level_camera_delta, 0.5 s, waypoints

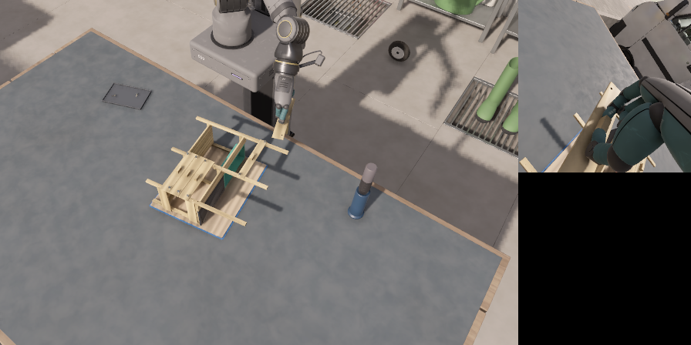R 73 852 802, 0 100 0, -26 0 -97, 6, tips 14 27 90, 15 53 91, 5 38 53. Base. Camera 1138, 1 81 59, 100 -1 0

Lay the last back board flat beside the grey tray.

R501501498500500500494t500504499i501495498m500500500 B499490500
